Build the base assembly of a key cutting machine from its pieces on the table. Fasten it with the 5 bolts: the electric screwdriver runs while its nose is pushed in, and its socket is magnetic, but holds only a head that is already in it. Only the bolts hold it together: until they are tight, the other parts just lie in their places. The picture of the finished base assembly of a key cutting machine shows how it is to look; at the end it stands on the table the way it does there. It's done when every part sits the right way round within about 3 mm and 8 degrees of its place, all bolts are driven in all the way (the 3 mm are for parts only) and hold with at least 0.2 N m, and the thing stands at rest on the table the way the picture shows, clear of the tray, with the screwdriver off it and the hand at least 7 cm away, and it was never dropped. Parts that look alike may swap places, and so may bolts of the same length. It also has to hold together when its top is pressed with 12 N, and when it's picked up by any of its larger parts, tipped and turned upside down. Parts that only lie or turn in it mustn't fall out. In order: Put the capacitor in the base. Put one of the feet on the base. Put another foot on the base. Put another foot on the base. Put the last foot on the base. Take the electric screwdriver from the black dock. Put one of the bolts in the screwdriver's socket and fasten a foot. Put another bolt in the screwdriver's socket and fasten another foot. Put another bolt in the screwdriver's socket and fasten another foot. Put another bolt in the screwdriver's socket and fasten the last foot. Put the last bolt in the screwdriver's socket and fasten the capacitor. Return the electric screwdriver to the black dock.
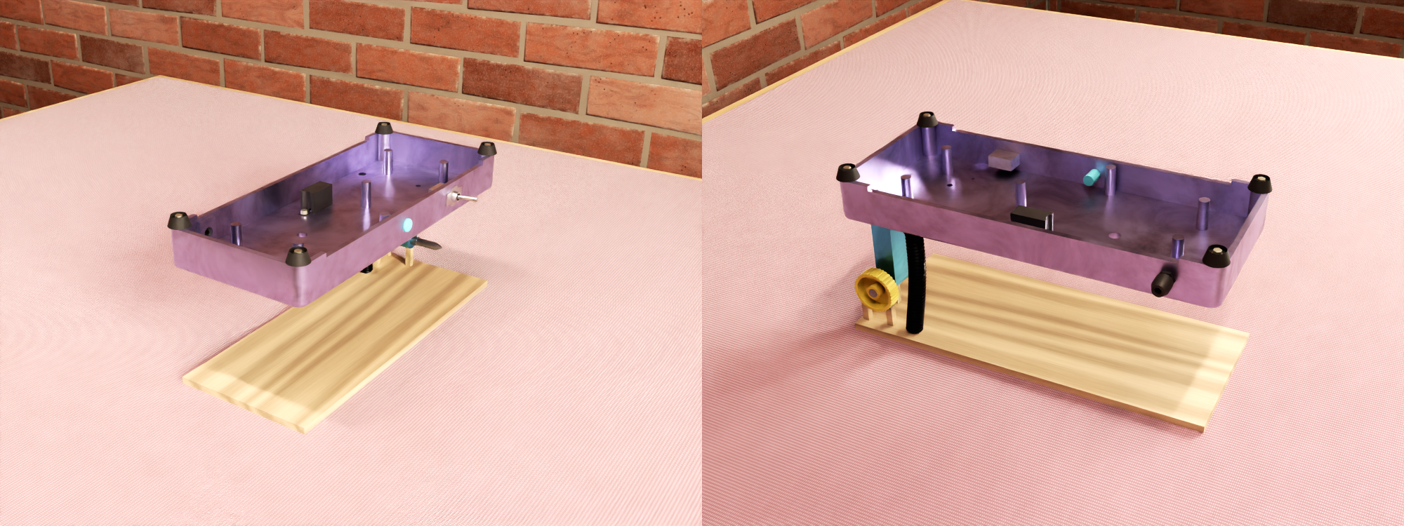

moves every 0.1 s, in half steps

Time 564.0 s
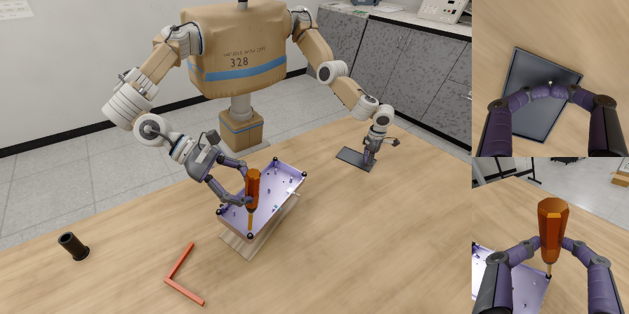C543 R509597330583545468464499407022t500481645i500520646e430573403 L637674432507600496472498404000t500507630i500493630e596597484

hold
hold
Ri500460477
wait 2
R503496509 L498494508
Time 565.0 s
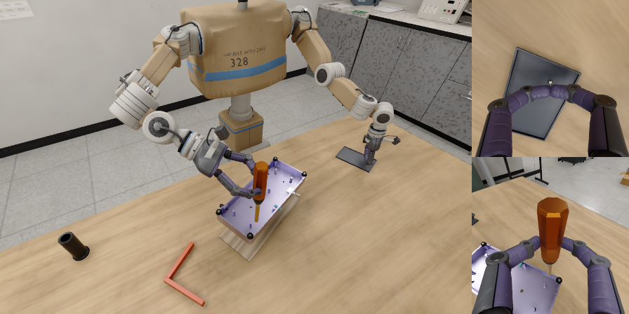C543 R515597338586545475471502404022t500481645i500520646e430574404 L637672432509599494470497405000t500507630i500493630e594599485

R565500580506478496500 L496482507498506493500
R567498585508476494500 L496482505497508491500
R570498588508474494500 L494482506495510488500
R568502587508474494500 L494480506496510486500
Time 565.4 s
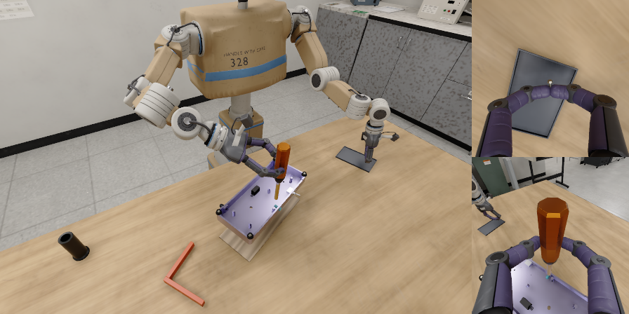C543 R529598355590543492488507401022t500481645i500520646e434579404 L636669432516598491464497407000t500507630i500493630e591605487

R568502587508474494500 L494482504496510486500
R570502588508476494500 L494482504494510486500
R570504588506478496500 L494482504493510483500e486522512
R570502588504482495500 L494484504493512483500
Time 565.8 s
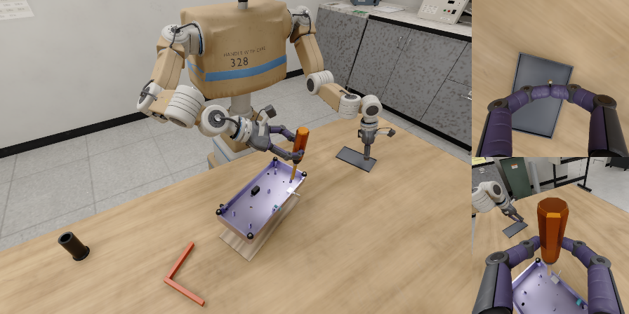C543 R544599373591540509504512401022t500481645i500520646e441584404 L636666432526595485457497410000t500507630i500493630e588611491

R568502587503488497500 L492484504493512483500
R570500590503492497500e537526510 L492486504493512483500
R568500589503492499500 L491486503492512485500
R568500587503494499500 L491486503492512487500
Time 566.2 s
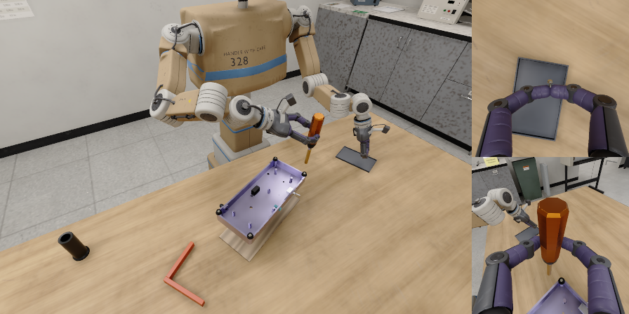C543 R558600391591538515511514402022t500481645i500520646e448590406 L634663431534591477449498414000t500507630i500493630e585616496

R570502588503494499500 L491488503492512485500
R570502590501494498500 L489488503492512485500
R565502584501494496500 L489488503492512485500
R562506581 L487488502490512484500
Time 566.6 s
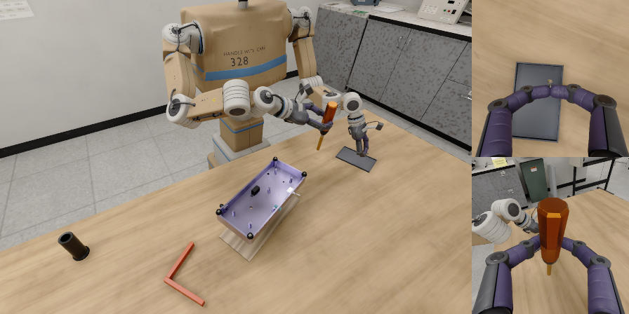C543 R573601408591537520515515402022t500481645i500520646e459595410 L632661431542585468441499419000t500507630i500493630e583621501

R547512562501496498500 L489488503490512486500
R532514544 L487488502490512486500
R516514522 L485488501490512486500e486526529
R505510510 L483488501488512486500
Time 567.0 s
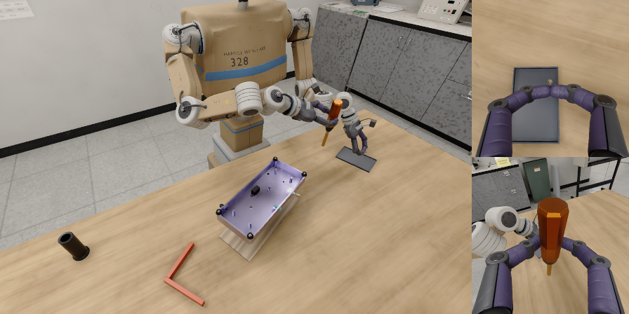C543 R579605416591536521516515403022t500481645i500520646e465599413 L629659431546578458434499425000t500507630i500494630e580626508

R499502504 L484490499488512486500
L484488499488512486500
L483490501488512486500
L483490501488514486500
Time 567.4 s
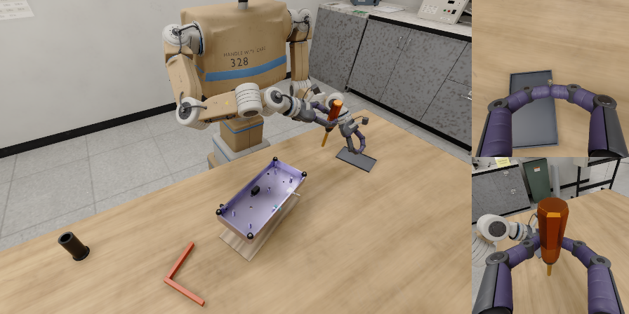C543 R579605416591536521516515403022t500481645i500520646e465599413 L626657430550570448428500431000t500507630i500494630e576631515

L481490500489514488500
L481490500489512488500
L481490500487512487500
Ri500460476 L481490500487512489500
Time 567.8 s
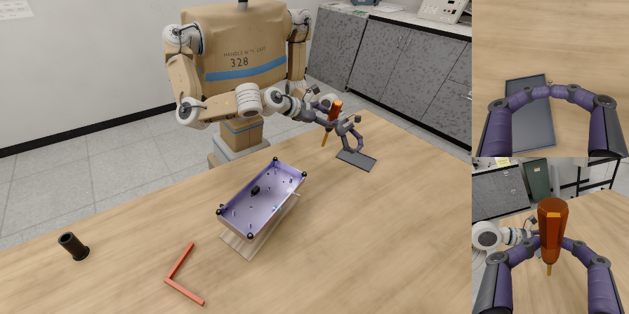C543 R579605416591536521516515403022t500481645i500520646e465599413 L623656430550561438422501438000t500507630i500494630e572634523

L481490500487512489500
L479490500487512489500
Rt500526488 L479492500487512489500
L475492498485514489500
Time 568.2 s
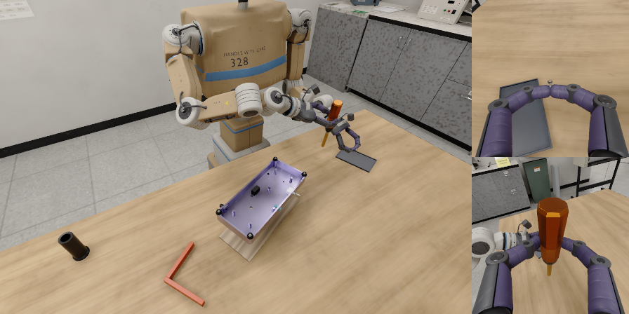C543 R579605416591536521516515403022t500481645i500519646e465599413 L619654429549551429417502444000t500507629i500494630e570636530

L476492496485514489500
Rt500527487i500460477 L476492496485514489500
L473492498485514489500
L471492499484514491500
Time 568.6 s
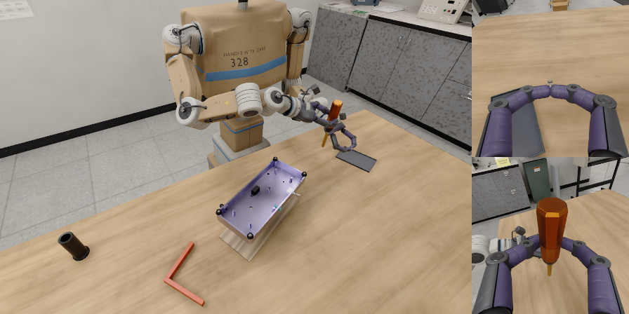C543 R579605416591536521516515403022t500481645i500519646e465599413 L613653428545539420412503452000t500507629i500494630e570636537

L472492497484514491500
L472490497484514491500
L470492496484514491500
L470490495482516492500
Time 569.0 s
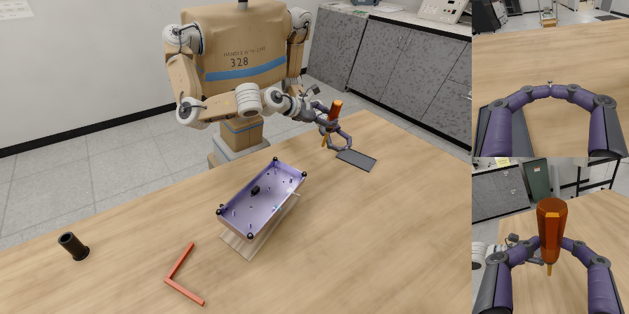C543 R579605416591536521516515403022t500481645i500519646e465599413 L607651427538527412408504461000t500507629i500494630e570637543

L468492494482516492500
L468492496483514493500
L466492495483514493500e516498509
R497496501 L464492495482516492500
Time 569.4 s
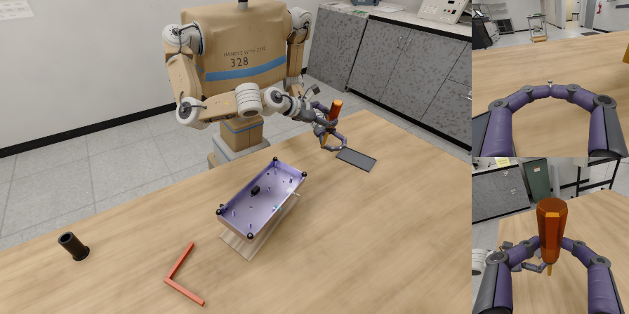C543 R579605416591536521516515403022t500481645i500519646e465599413 L600650425530514406405504470000t500507629i500494630e572636546

L464492495482516492500
L461492496481516494500
L461492496481516494500
L462492494481516494500t500497499i500504498
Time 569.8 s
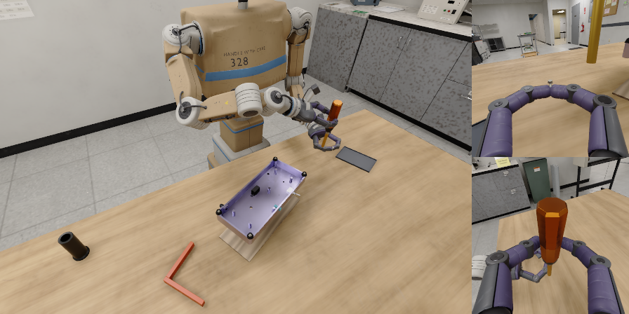C543 R579605416591536521516515403022t500481645i500519646e465599413 L592648424519500402402505481000t500507629i500494630e574636547

L461490491483514494500
L461490491483514494500
L460492493482514496500
L462494494482514496500
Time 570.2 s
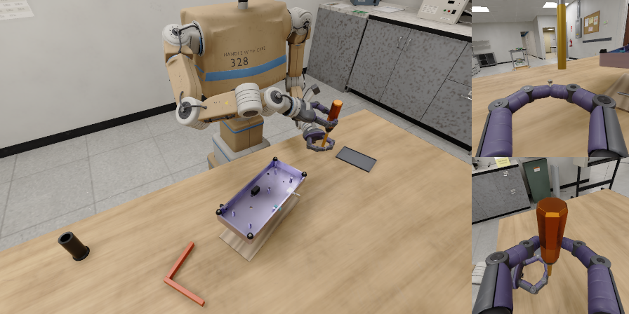C543 R579605416591536521516515402022t500481645i500519646e465599413 L584647422510488401401507489000t500506630i500494630e575636545

L468494496484514497500t500497498
L474494496489512496500
L484496499494506498500
hold
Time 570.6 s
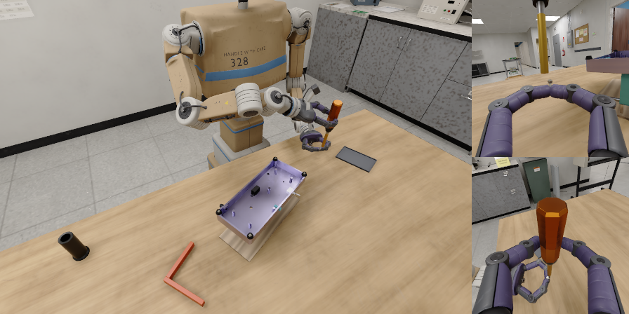C543 R579605416591536521516515403022t500481645i500519646e465599413 L580647421503481402400508495000t500506630i500494630e575636543

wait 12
Ri500461477
hold
hold
hold
hold
hold
hold
hold
hold
hold
hold
hold
L502496501
L504496501497500501500
L504494499
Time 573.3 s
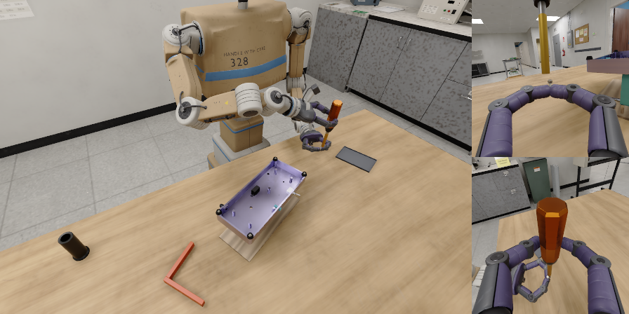C543 R579605416591536521516515403022t500481645i500519646e465599413 L580646421503480402400507495000t500506630i500494630e575636542

L504492499495500503500
L504490499
L503488499
L500488500
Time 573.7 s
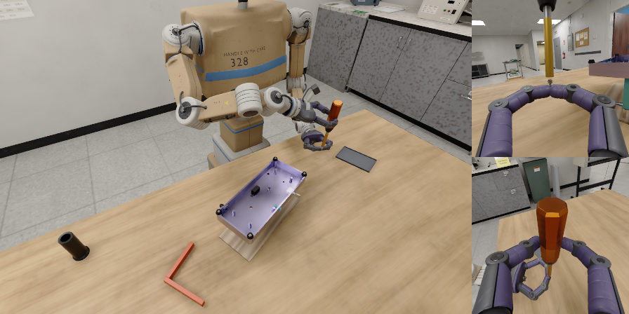C543 R579605416591536521516515403022t500481645i500519646e465599413 L581645421504478402400506495000t500506630i500494630e575636542

L499488502
L499490502
L499490502
L499490502502502501500
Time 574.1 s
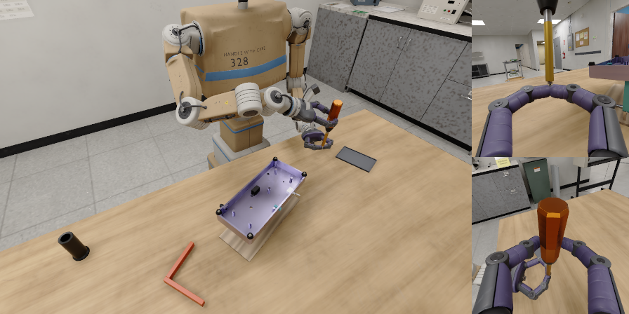C543 R579605416591536521516515403022t500481645i500519646e465599413 L581644421504478402400506495000t500506630i500494630e576636542

L497492501504500499500
L497492501508500501500
L497494501512500502500i500506497
L499494502512500502500t500496497
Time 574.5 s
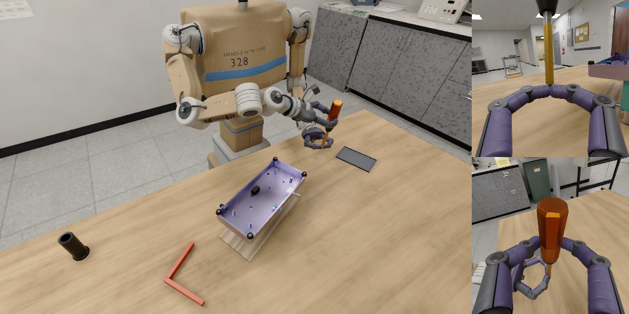C543 R579605416591536521516515403022t500481645i500519646e465599413 L581643421503484401400506496000t500506630i500493631e576636544

L499494502508498501500t500495497i500507496
L499496502504498499500i500508495
hold
hold
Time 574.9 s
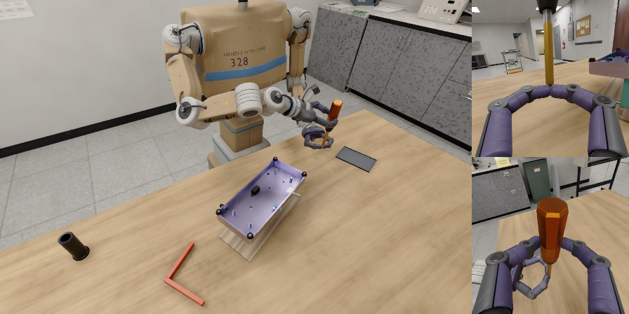C543 R579605416591536521516515403022t500481645i500519646e465599413 L581643421504488401400506495000t500506630i500493631e576636545

hold
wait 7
R499498502500498500500 L500496500500506500500
R499498502500496500500 L500496500501512503500
R499498502501492498500 L502496501501520503500
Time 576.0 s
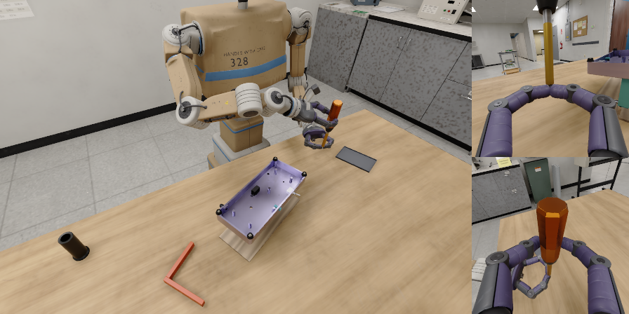C543 R579605416591536522517515403022t500481645i500519646e465599413 L581643420500489401400505499000t500506630i500493631e579636545

R499496502501490498500 L502496501501528504500
R498496499499490497500i500461478 L501498503501532504500
R497496501499490497500 L501496503503534505500
R497496501499488497500 L501498503503536505500
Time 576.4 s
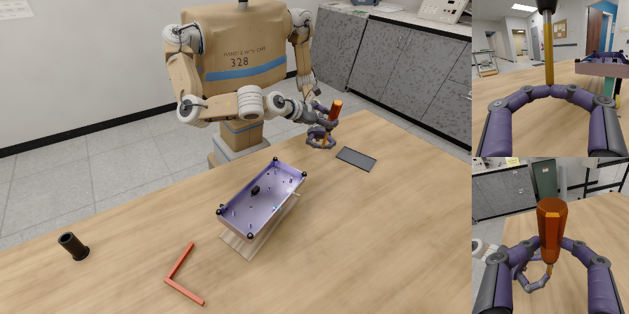C543 R579605416589535528525515404022t500481645i500519646e466597412 L581643420480489403402502520000t500506630i500493631e590633543

R499496502500488500500 L502498501503536505500
R500498500500488500500 L502498501502536507500
R497496501499488497500 L500496500502536507500
R497496501499488497500 L500496500503536505500
